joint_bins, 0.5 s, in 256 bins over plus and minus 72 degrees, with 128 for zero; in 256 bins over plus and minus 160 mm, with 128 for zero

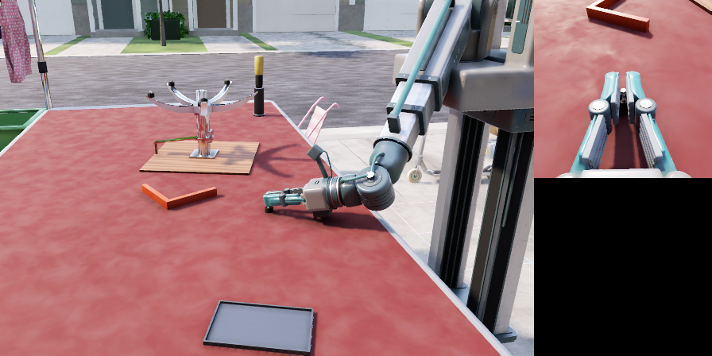R joints -45 55 65 65 -86 -71 -58, 581 225 32, 83 -50 -25, -52 -86 0, 6. Torso joints 694. Base. Camera 783 1169 456, -19 -91 -36, -98 20 0

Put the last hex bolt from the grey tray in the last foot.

128 128 129 129 128 128 128 1 128 128 128 128
